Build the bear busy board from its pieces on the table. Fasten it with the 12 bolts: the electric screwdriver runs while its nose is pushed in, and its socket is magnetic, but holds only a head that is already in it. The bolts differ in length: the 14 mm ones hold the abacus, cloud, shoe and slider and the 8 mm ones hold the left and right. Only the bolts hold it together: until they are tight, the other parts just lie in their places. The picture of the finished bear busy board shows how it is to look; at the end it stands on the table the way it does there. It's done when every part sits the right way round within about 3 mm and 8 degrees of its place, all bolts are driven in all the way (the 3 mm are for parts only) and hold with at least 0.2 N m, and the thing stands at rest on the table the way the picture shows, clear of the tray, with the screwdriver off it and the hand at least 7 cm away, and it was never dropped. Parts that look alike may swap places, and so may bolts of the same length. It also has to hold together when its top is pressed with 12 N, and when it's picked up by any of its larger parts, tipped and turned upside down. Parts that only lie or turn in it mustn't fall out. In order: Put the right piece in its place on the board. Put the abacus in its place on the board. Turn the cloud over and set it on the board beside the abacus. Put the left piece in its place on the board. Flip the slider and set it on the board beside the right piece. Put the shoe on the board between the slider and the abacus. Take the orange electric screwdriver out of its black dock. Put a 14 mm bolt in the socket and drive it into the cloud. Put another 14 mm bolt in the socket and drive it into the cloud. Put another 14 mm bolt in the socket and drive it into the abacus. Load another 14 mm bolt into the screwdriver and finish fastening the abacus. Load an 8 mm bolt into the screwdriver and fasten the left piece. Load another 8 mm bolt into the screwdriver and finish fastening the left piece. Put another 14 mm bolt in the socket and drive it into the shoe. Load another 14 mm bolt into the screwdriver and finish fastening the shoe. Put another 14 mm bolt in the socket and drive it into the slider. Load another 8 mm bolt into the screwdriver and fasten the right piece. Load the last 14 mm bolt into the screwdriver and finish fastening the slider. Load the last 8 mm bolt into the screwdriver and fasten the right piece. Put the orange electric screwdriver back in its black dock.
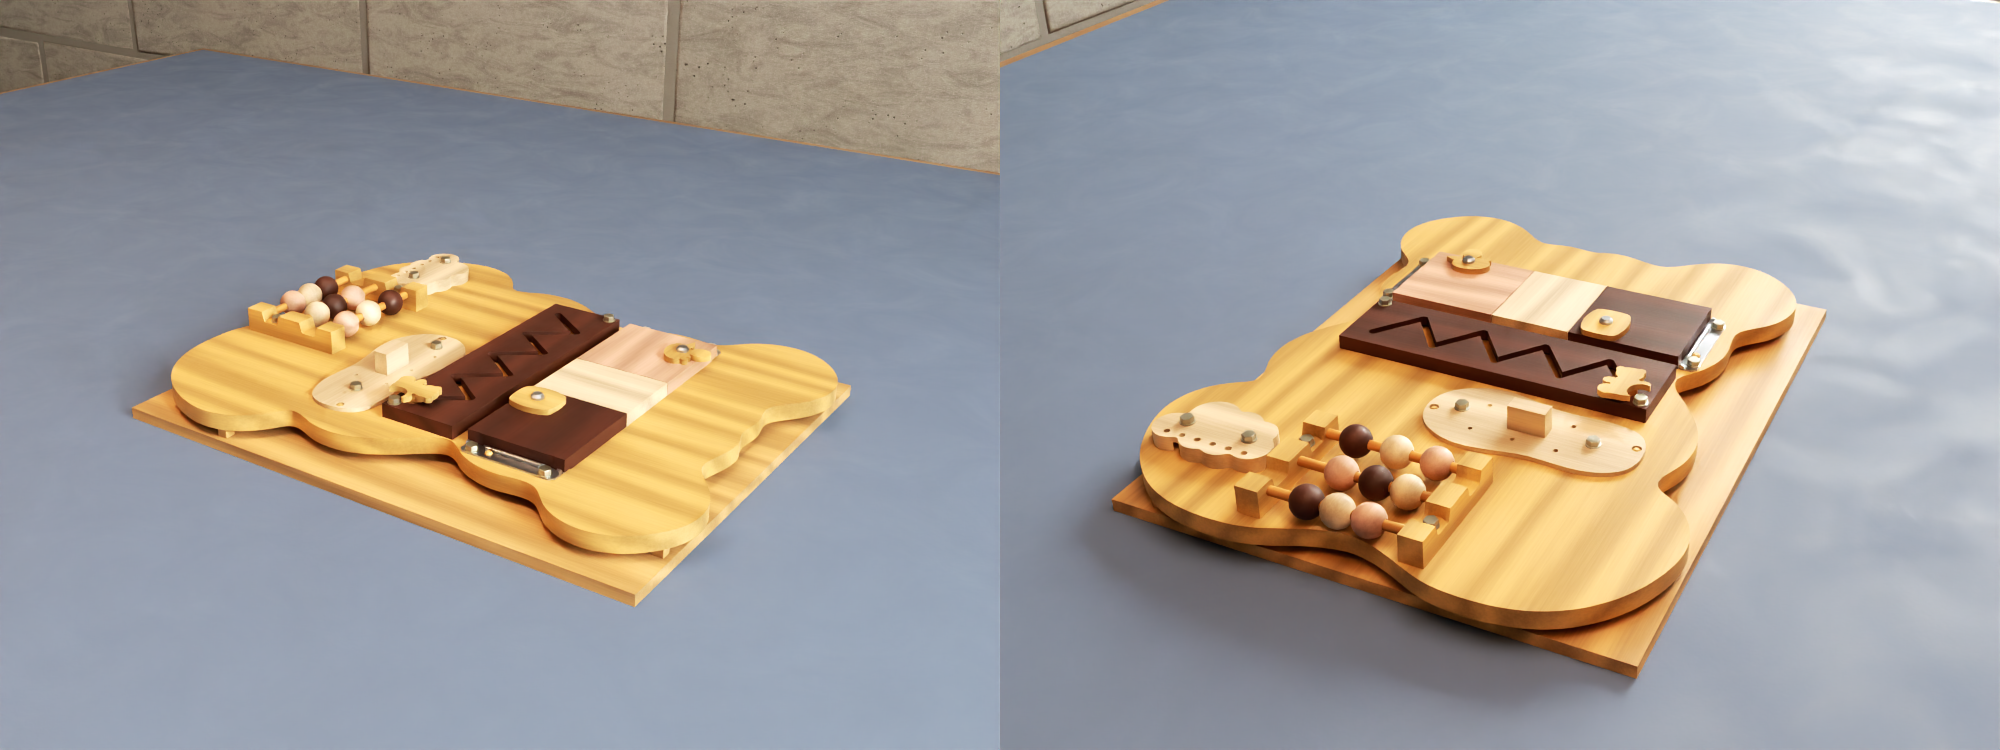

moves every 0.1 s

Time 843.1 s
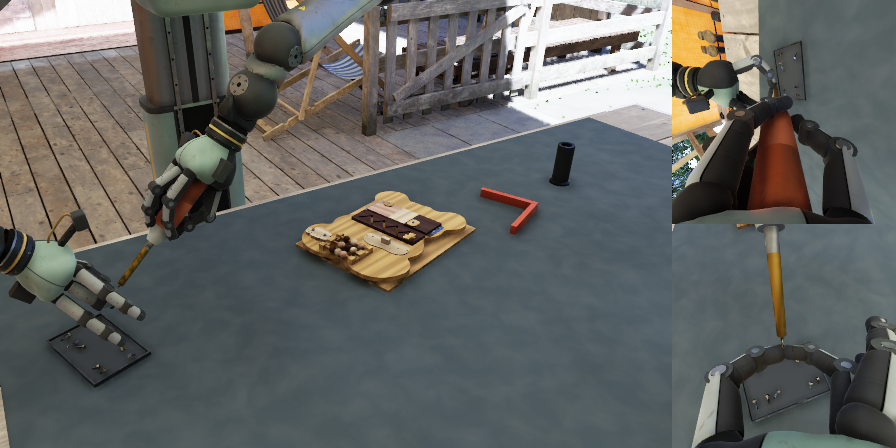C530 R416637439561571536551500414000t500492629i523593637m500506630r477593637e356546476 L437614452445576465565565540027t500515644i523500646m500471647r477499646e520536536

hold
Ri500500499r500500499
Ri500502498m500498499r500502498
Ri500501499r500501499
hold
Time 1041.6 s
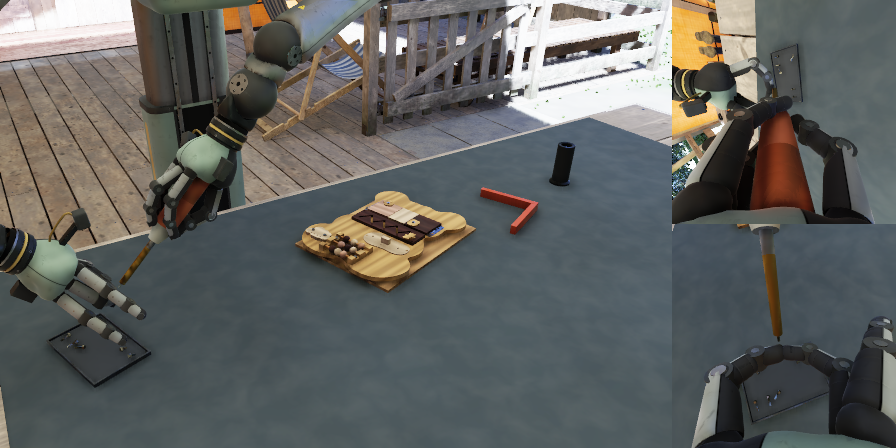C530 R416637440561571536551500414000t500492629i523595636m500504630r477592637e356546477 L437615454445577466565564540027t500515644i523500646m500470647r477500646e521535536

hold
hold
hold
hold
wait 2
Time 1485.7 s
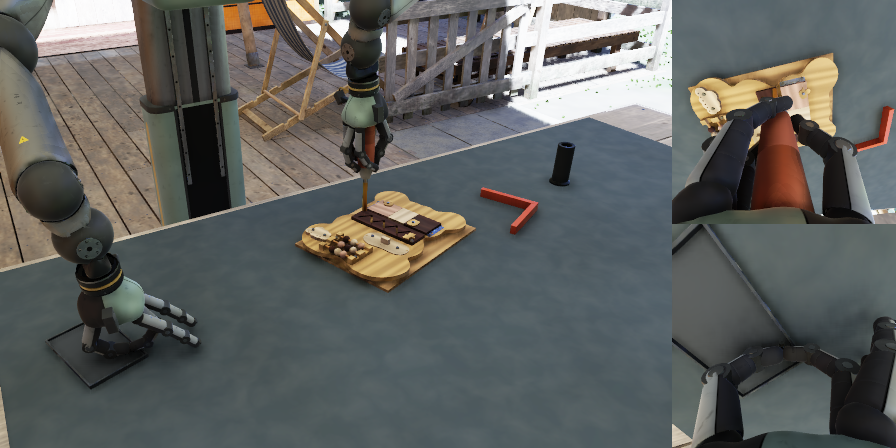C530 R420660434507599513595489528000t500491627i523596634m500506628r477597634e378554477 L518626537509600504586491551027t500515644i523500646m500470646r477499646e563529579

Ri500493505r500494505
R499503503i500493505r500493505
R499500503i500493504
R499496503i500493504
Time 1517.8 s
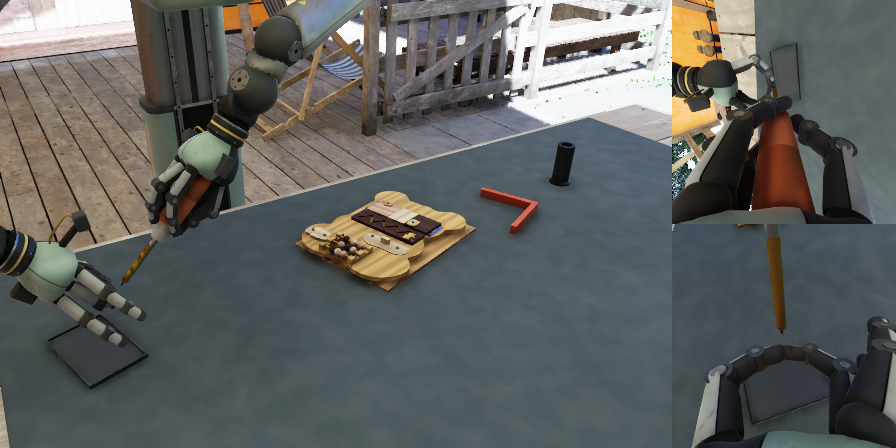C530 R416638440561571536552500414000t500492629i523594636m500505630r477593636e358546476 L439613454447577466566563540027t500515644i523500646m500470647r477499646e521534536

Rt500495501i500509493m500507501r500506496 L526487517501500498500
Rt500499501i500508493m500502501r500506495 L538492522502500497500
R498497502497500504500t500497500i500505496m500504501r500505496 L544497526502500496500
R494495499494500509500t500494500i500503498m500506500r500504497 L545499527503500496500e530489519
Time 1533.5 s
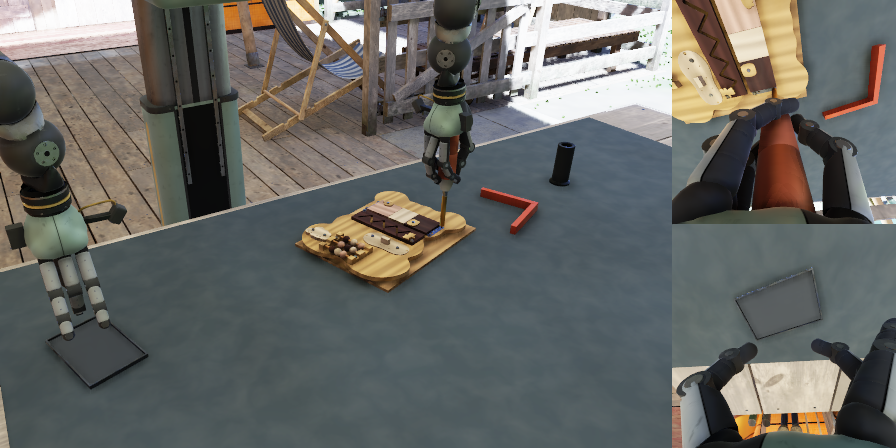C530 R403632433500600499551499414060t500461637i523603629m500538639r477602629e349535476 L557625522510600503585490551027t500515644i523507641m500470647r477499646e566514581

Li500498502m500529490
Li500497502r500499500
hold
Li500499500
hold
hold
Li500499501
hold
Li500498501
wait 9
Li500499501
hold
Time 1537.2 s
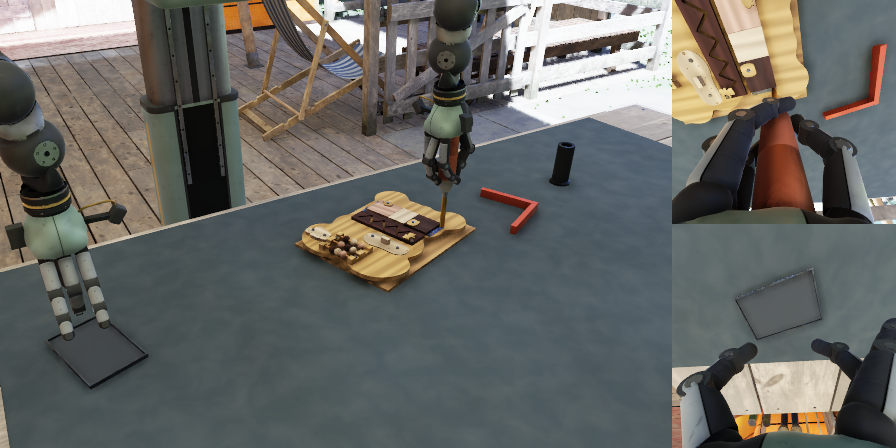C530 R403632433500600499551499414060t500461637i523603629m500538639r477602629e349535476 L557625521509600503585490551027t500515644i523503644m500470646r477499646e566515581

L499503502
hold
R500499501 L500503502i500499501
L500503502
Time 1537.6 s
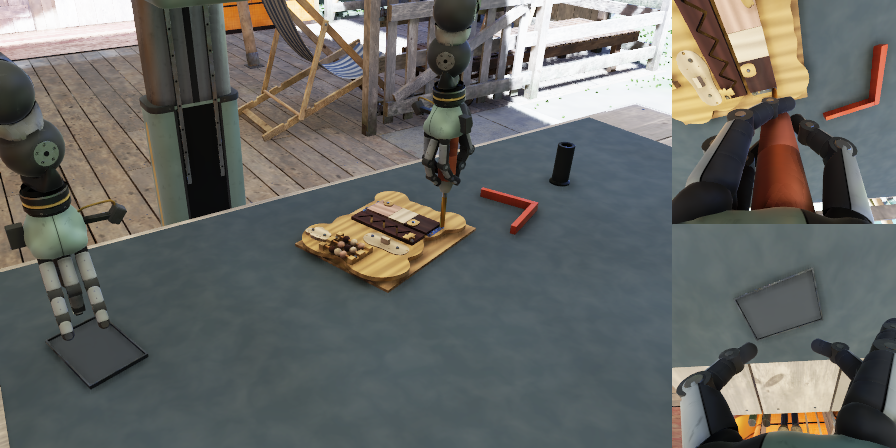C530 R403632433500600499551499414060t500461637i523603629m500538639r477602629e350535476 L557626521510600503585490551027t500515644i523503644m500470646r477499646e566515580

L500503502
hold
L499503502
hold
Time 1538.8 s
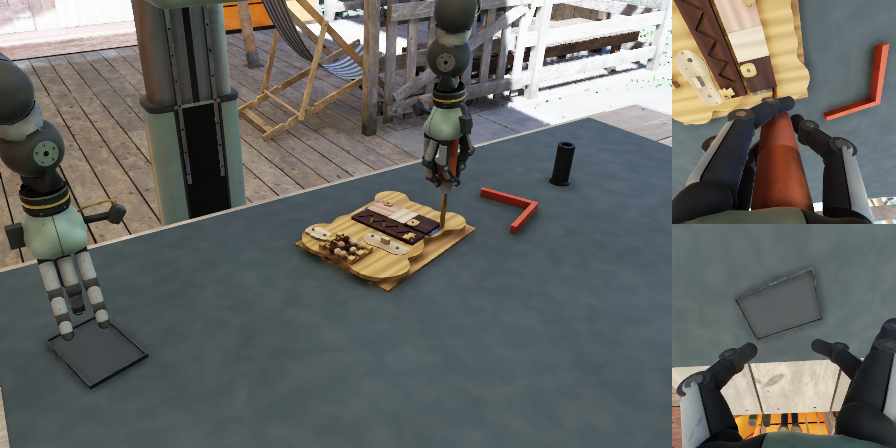C530 R403632433500600499551499414060t500461637i523603629m500538639r477602629e350535476 L556626521510599503585490551027t500515644i523502645m500471646r477499646e566520582

L501504503
Lt500484493i500507495r500497502
hold
hold
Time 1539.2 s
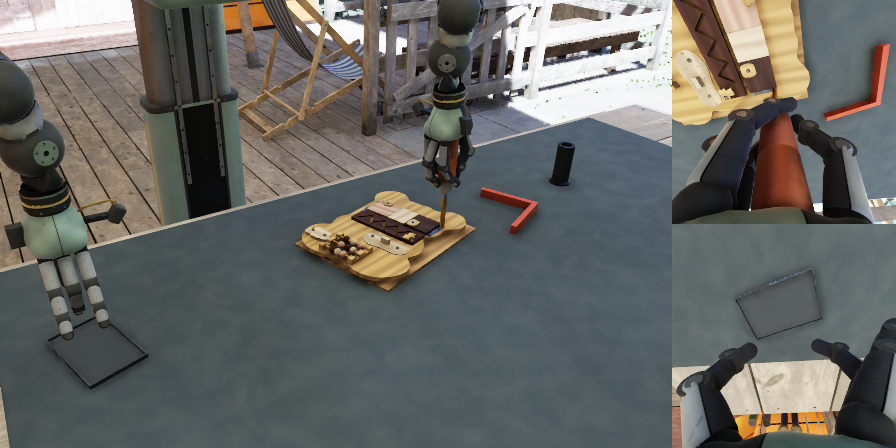C530 R403632433500600499551499414060t500461637i523603629m500538639r477602629e349535476 L557627521509600503585491551027t500515644i523506642m500470646r477498646e566522583

L500503502i500501499m500529490r500499500
Li500499501
L500504502
hold
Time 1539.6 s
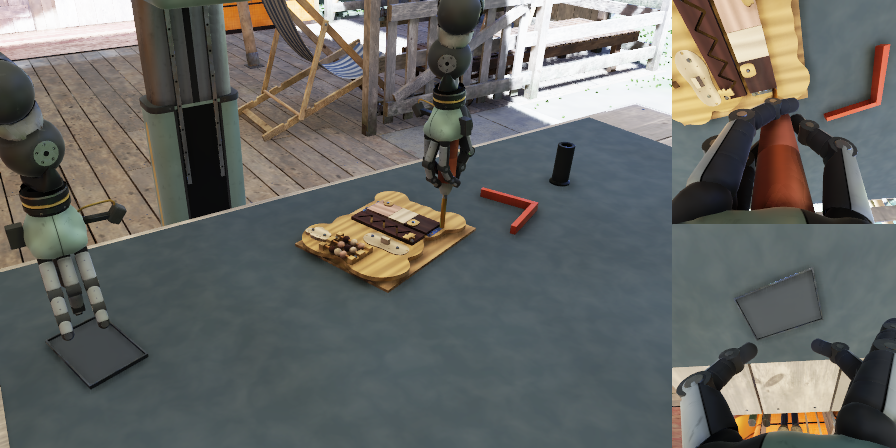C530 R403632433500600499551499414060t500461637i523603629m500538639r477602629e349535476 L557627521509600503585491551027t500515644i523506642m500470646r477499646e566522583

hold
hold
hold
hold
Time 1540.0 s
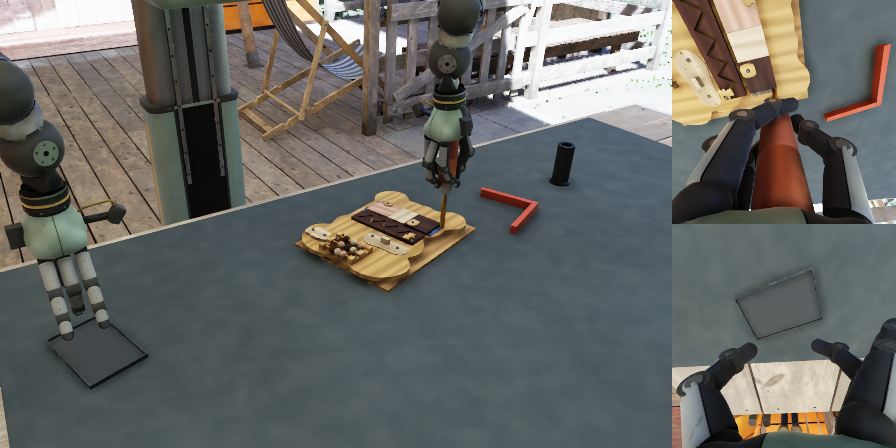C530 R403632433500600499551499414060t500461637i523603629m500538639r477602629e349535476 L557627521509600503585491551027t500515644i523506642m500470646r477499646e566522583

L499503502
hold
Lr500498501
Li500499501
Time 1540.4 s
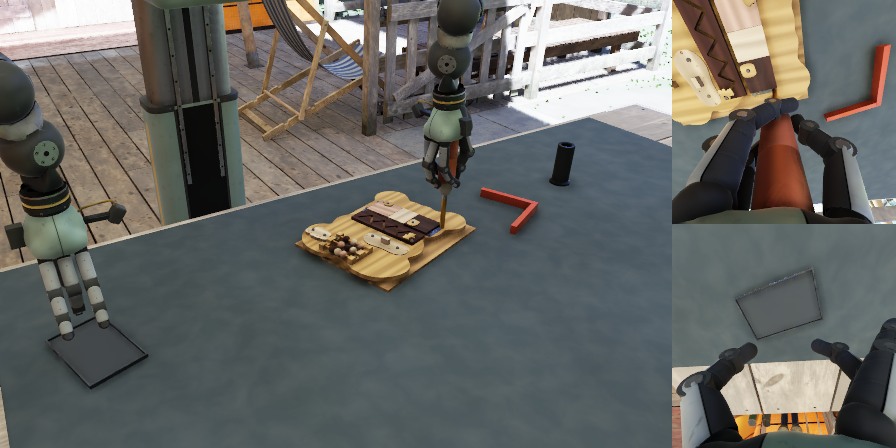C530 R403632433500600499551499414060t500461637i523603629m500538639r477602629e350535476 L557627521510600503585490551027t500515644i523506642m500470646r477499646e566522583

L500504502r500499501
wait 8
Li500499501
hold
hold
hold
hold
Lm500528490
hold
hold
hold
hold
hold
hold
Li500499500
Lr500500499
hold
hold
Lr500499501
hold
hold
hold
hold
hold
Li500498501
hold
hold
Li500499501
hold
hold
hold
hold
Li500500499
hold
hold
Li500500501
hold
hold
hold
hold
hold
Li500500499
hold
hold
hold
Li500500501
hold
hold
hold
hold
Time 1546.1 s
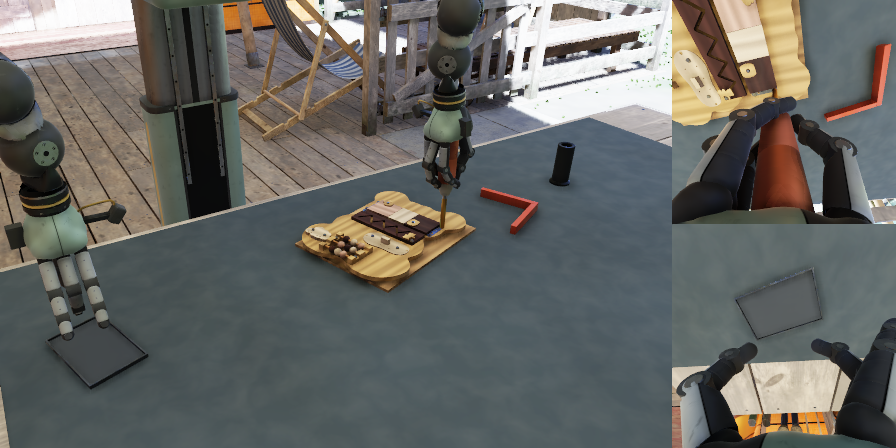C530 R403632433500600499551499414060t500461637i523603629m500538639r477602629e349535476 L557627521509600503585491551027t500515644i523504643m500470646r477499646e566522583

Li500500499
hold
hold
hold
hold
Li500500501
hold
hold
hold
hold
Li500500499
hold
hold
hold
hold
Li500500501
hold
hold
hold
hold
hold
hold
Li500500499
hold
hold
hold
hold
Li500499501
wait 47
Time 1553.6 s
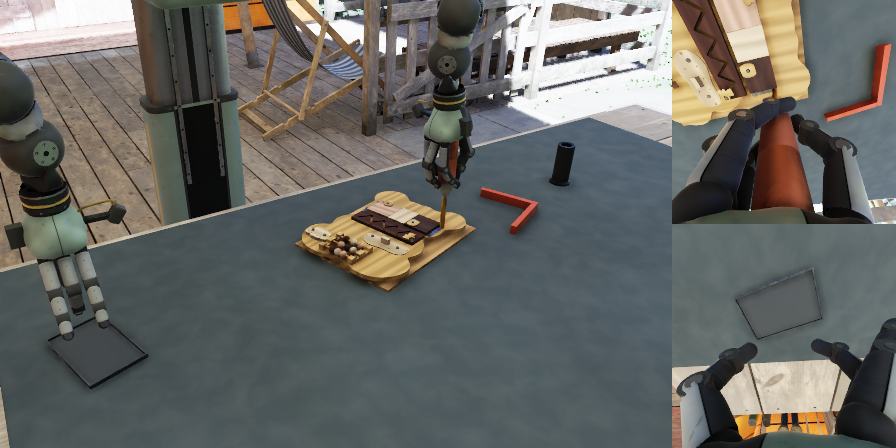C530 R403632433500600499551499414060t500461637i523603629m500538639r477602629e349535476 L557627521509600503585491551027t500515644i523504644m500470646r477499646e566522583

hold
hold
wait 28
L499502503
L499498503
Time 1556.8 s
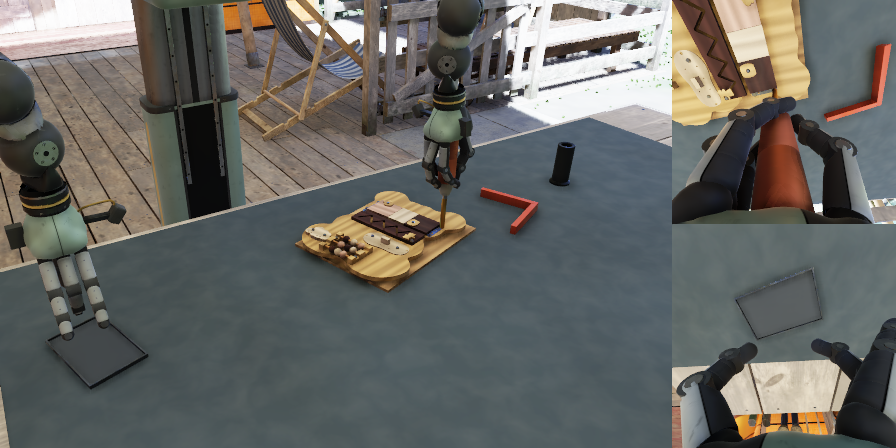C530 R403632433500600499551499414060t500461637i523603629m500538639r477602629e349535476 L557627521510600503585490551027t500515644i523504644m500470646r477499646e566522583

L499493502
L500489501
L501482500i500501500
L500471501e502484501
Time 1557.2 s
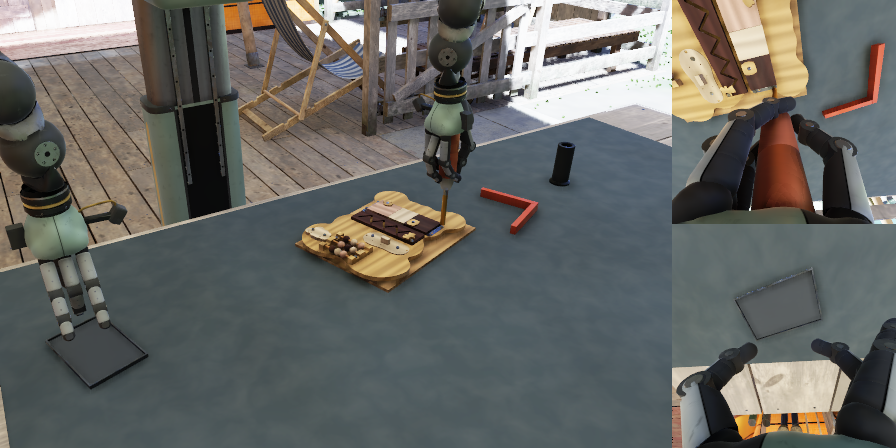C530 R404632433500600500551500414060t500461637i523603629m500538639r477602629e349535476 L557623521509600503585490551027t500515644i523503644m500470646r477498646e566520584

L500465503e502475500
Re504502499 L499470503e502473499
L499478503e501478498
L499487503
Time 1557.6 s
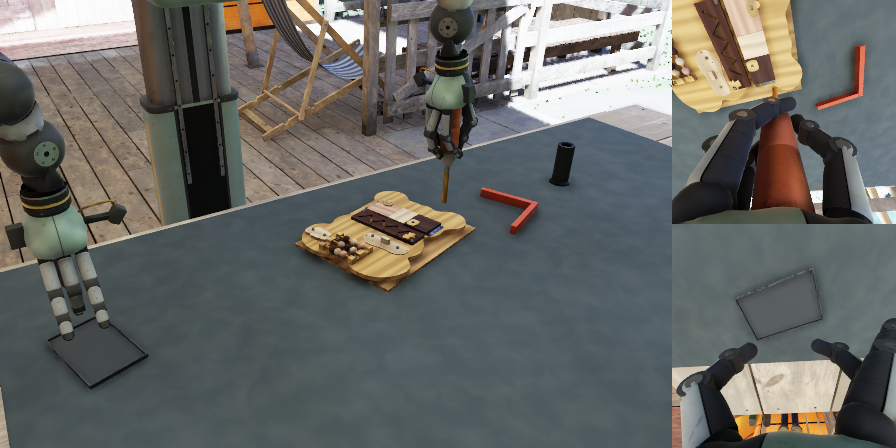C530 R403633433500600500551500414060t500461637i523603629m500538639r477602629e349536476 L557611522510600503586490551027t500515644i523504644m500470646r477498646e567510585

hold
hold
L500498501
hold
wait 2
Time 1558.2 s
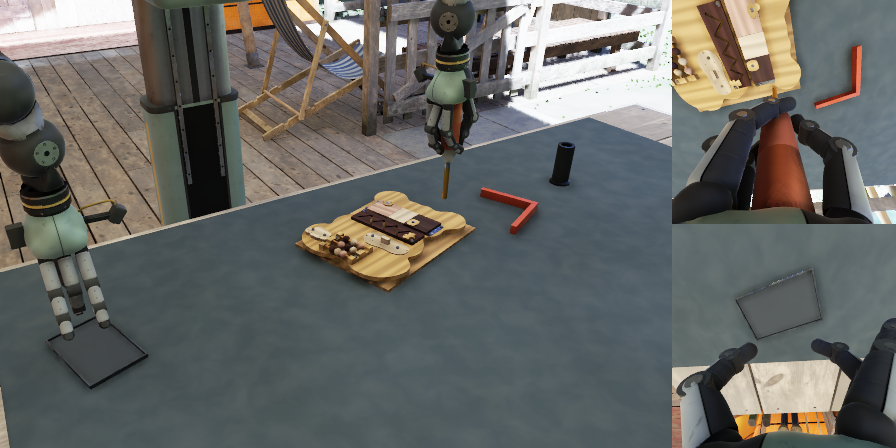C530 R403632433500600499551499414060t500461637i523603629m500538639r477602629e349536476 L557610522509600503585490551027t500515644i523504644m500470646r477498646e568509585

B500504500
B500515500
B500530500
B500543501
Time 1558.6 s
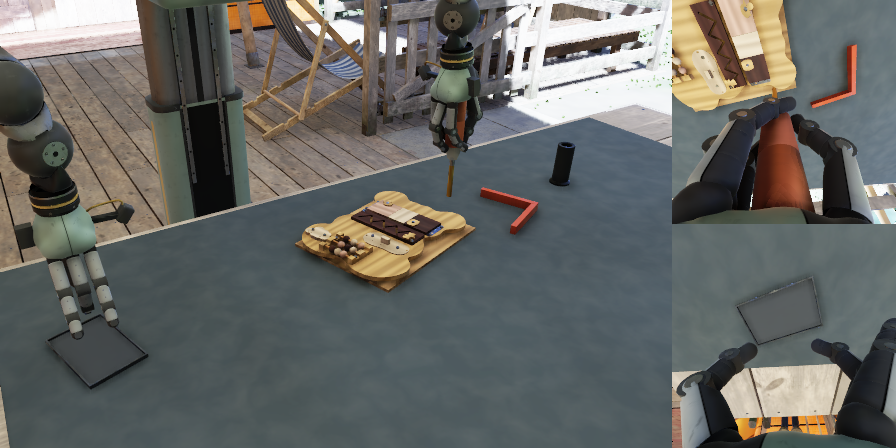C530 R407633435501600500551500414060t500461637i523603629m500538639r477602629e355536479 L561609524510599503586490551027t500515644i523504644m500470646r477498646e573509588

B500553501
B500558501
B500558501
B499552501
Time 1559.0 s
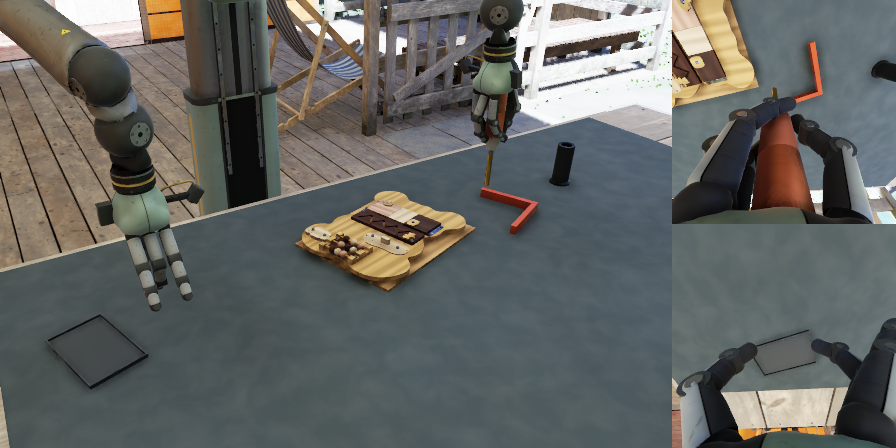C530 R431632449500600499552499414060t500461637i523603629m500538639r477602629e376536491 L584610539509600503585491551027t500515644i523504644m500470646r477498646e594509602

B499543501
B500532501
B500517500
hold
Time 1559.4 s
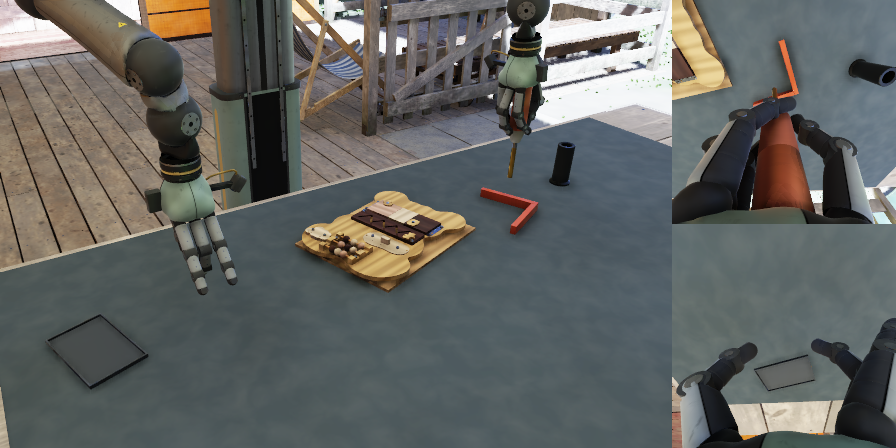C530 R444632456500600499552499414060t500461637i523603629m500538639r477602629e389536499 L597610547509600503585491551027t500515644i523504644m500470646r477498646e606509609

hold
hold
hold
hold
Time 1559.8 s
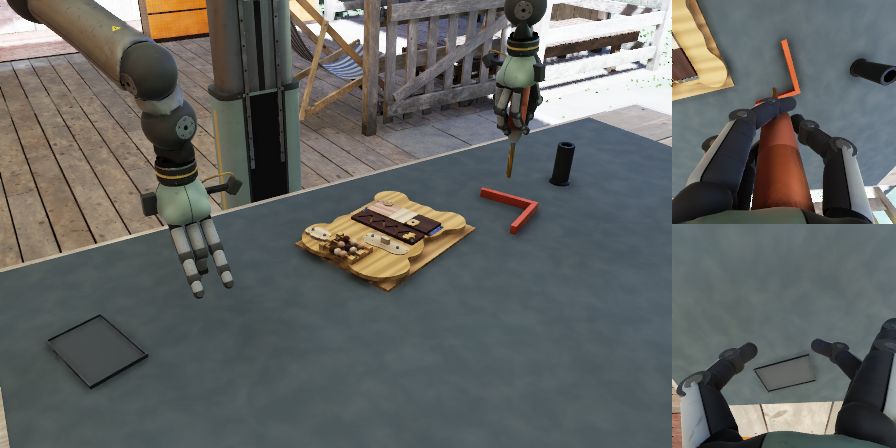C530 R442633455500600500552500414060t500461637i523603629m500538639r477602629e388536499 L595609546510599503585490551027t500515644i523504644m500470646r477498646e606509609

hold
hold
hold
hold
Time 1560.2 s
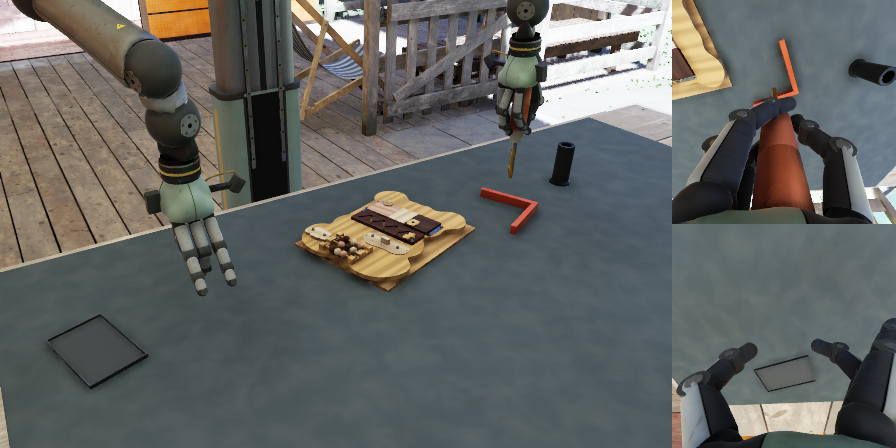C530 R443632456500600499552499414060t500461637i523603629m500538639r477602629e389536499 L596610546509600503585490551027t500515644i523504644m500470646r477498646e606509609

hold
hold
hold
hold
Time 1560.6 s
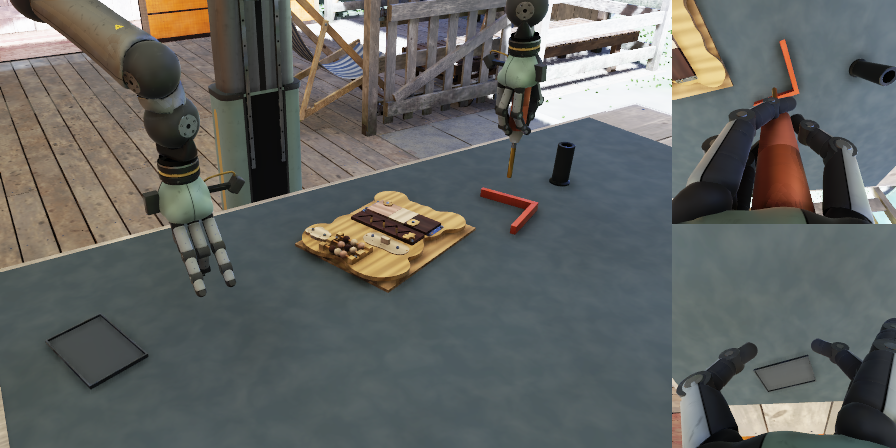C530 R443632456500600499552499414060t500461637i523603629m500538639r477602629e388536499 L596610546509600503585490551027t500515644i523504644m500470646r477498646e606509609

hold
L501498502
L507496508e501494504
Re503501499 L515494515i500501499e503489511
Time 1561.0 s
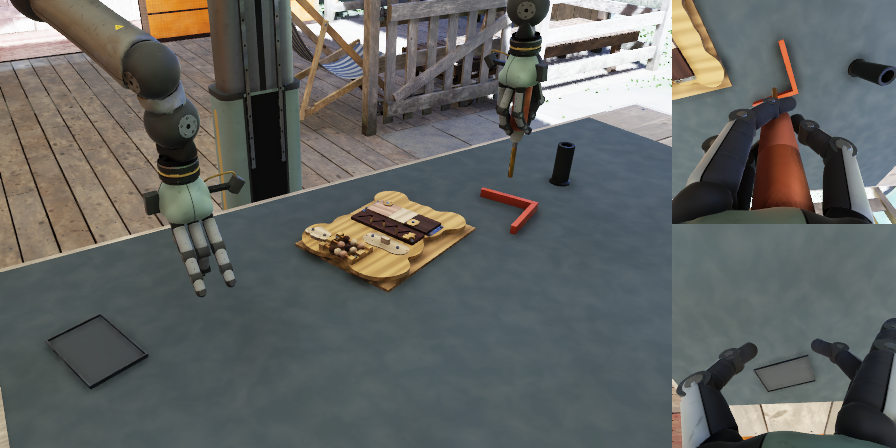C530 R443632456500600500552500414060t500461637i523603629m500538639r477602629e389535499 L597609547510599503585490551027t500515644i523504644m500470646r477498646e606508610

L523494524
L528494530
L531491531
L533493533e504496530
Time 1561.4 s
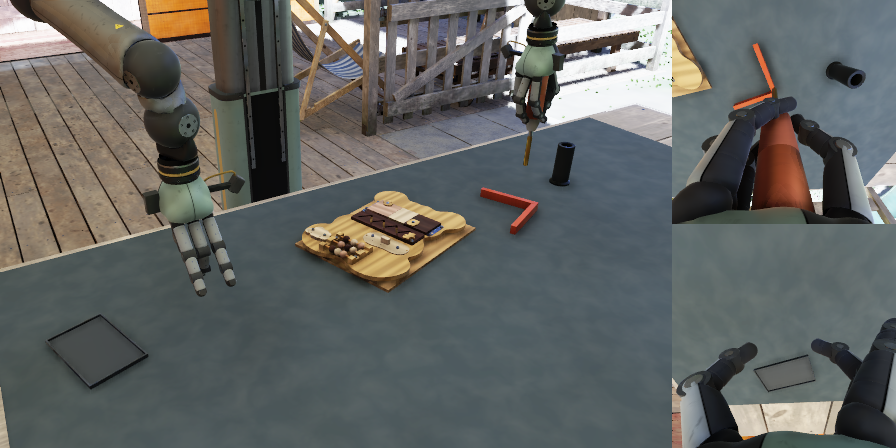C530 R443632456500600499552499414060t500461637i523603629m500538639r477602629e388536499 L609607558509600503585491551027t500515644i523504644m500470646r477498646e609506623

Re503501499 L534493534
L534493534i500499500e501497529
Re502504499 L533493534501500500500
L534491530e499497523
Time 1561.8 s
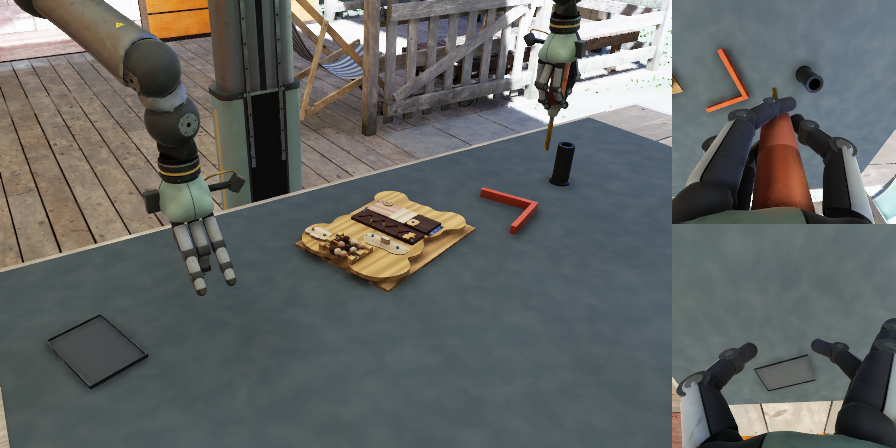C530 R443632456500600499552499414060t500461637i523603629m500538639r477602629e389535499 L625604572509600503585491551027t500515644i523504643m500470646r477498646e610505638

L531496531
L529494525
L522496522
L516494516
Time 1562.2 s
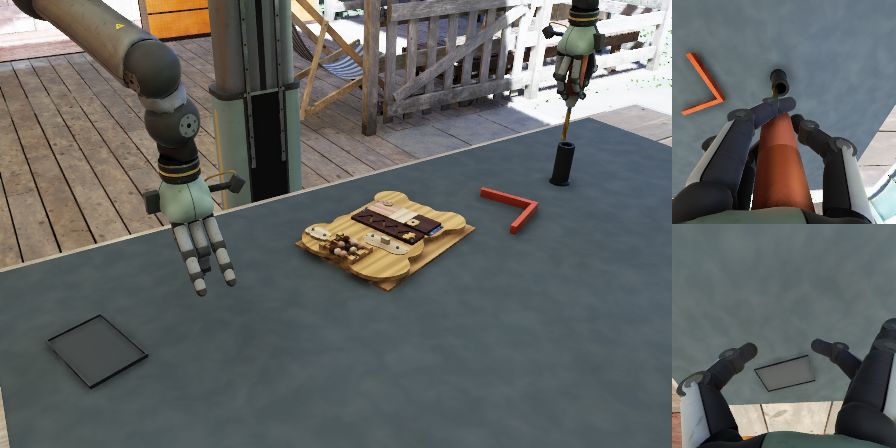C530 R443632456500600499552499414060t500461637i523603629m500538639r477602629e389535499 L637603584509600503585491551027t500515644i523504643m500470646r477498646e609505647

L507494509
hold
hold
L499498500
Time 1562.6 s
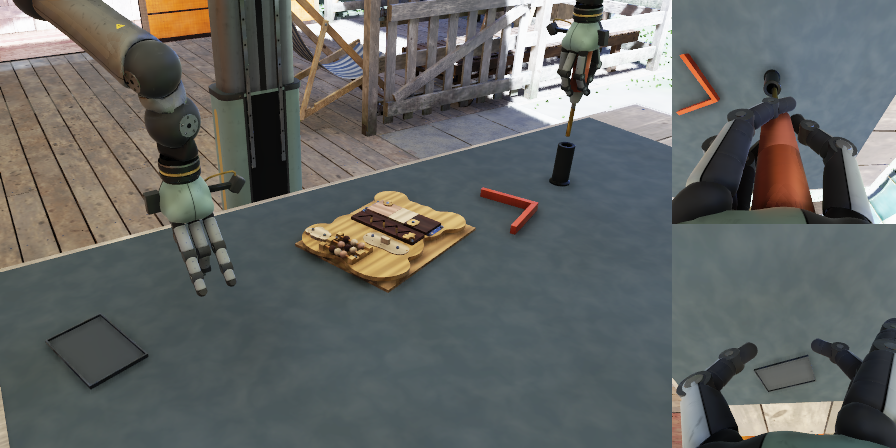C530 R443632456500600499552499414060t500461637i523603629m500538639r477602629e389535499 L639602586509600503585490551027t500515644i523504643m500470646r477498646e609505648

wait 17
Li500500501
hold
hold
hold
hold
hold
hold
L498499500
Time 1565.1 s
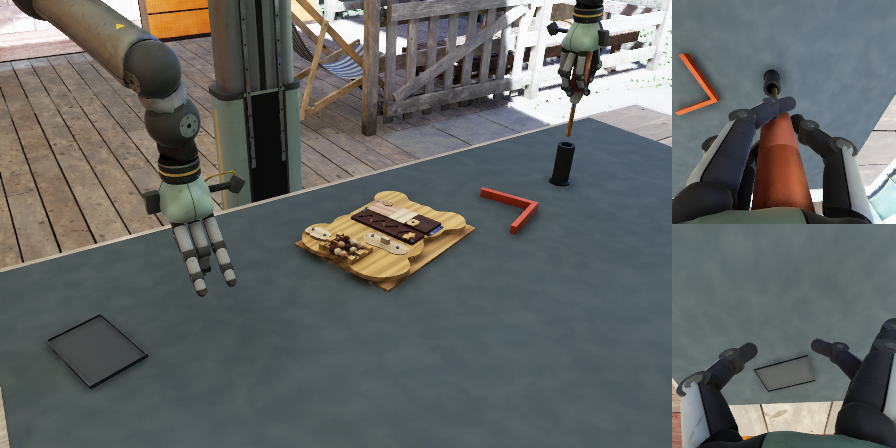C530 R443632456500600499552499414060t500461637i523603629m500538639r477602629e389535499 L640602586509599503585490551027t500515644i523503644m500470646r477498646e609505648

L498503498
L497508497
L497513497500500499500
L497518498i500500499
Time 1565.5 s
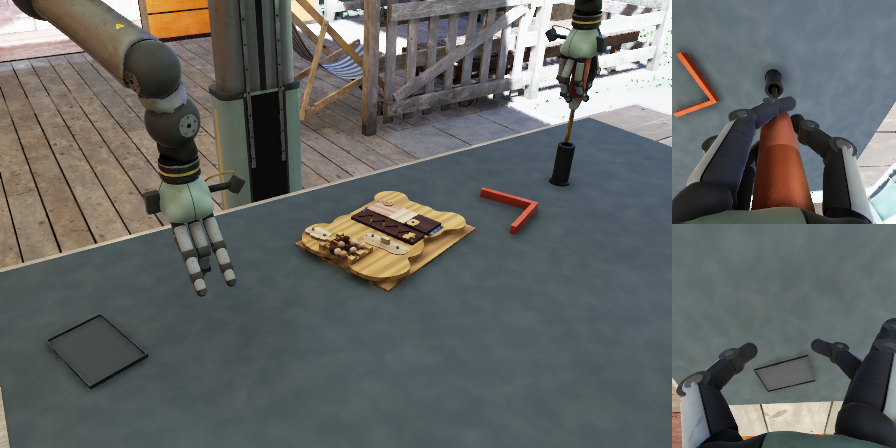C530 R443632456500600499552499414060t500461637i523603629m500538639r477602629e389535499 L639606584510599504585490551027t500515644i523503644m500470646r477498646e610506646

L498524499
L499528500
L500530501e501508486
Re502503499 L501528501
